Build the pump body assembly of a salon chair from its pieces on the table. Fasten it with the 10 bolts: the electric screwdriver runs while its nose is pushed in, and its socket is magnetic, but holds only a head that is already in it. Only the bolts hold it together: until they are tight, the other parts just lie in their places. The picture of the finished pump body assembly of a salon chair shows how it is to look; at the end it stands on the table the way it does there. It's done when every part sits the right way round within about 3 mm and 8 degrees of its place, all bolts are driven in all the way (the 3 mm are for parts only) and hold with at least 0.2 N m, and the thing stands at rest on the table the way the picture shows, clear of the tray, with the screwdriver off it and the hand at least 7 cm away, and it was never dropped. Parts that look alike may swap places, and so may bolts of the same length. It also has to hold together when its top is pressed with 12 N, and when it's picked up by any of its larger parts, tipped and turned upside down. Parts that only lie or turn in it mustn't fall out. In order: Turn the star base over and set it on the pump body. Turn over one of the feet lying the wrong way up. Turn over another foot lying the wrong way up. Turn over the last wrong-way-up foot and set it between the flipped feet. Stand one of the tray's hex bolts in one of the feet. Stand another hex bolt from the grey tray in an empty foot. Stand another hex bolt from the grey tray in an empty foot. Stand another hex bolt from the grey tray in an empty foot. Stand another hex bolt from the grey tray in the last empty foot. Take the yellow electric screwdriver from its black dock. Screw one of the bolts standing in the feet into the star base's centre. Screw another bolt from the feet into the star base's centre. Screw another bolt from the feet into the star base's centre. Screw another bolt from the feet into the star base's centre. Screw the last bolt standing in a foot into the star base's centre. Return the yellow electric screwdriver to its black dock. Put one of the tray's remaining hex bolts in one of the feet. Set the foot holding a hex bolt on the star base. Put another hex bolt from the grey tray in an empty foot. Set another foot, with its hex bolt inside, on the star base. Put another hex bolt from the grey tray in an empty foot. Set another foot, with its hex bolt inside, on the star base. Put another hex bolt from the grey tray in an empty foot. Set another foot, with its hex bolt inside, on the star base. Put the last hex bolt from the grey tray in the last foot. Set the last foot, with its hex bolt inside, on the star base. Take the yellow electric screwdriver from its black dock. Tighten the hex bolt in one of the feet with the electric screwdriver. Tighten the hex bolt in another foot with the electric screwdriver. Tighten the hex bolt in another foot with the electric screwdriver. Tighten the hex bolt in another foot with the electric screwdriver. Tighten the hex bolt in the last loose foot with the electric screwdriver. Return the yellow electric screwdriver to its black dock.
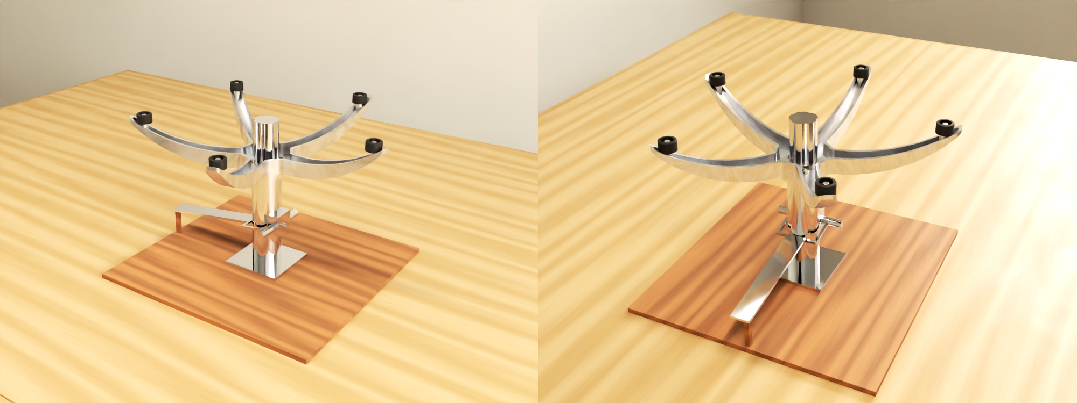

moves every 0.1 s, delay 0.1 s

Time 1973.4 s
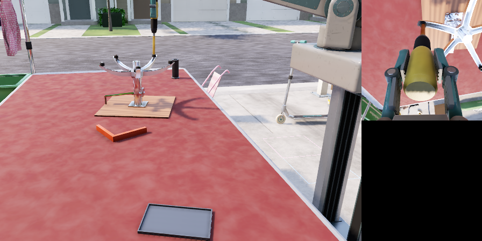C522 R472519619500600501488501401034e493470606

hold
hold
hold
hold
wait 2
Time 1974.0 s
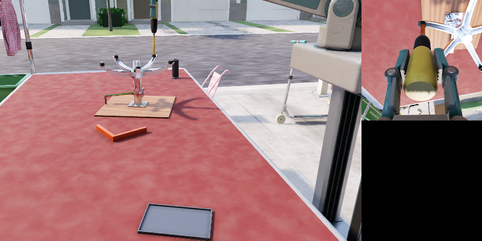C522 R472519619500600501488501401034e493470606

hold
hold
hold
hold
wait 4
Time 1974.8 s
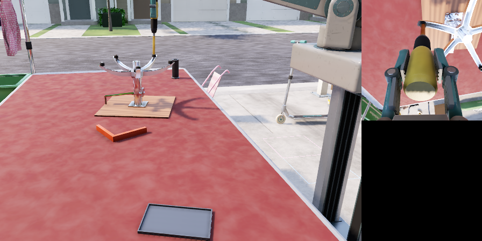C522 R472519619500600501488501401034e493470606

hold
hold
hold
hold
hold
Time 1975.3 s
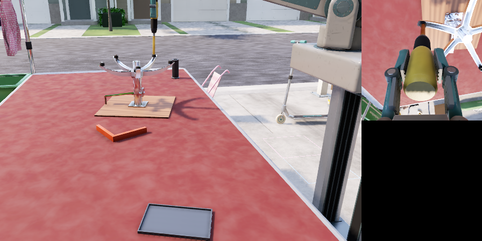C522 R472519619500600501488501401034e493470606

hold
hold
hold
hold
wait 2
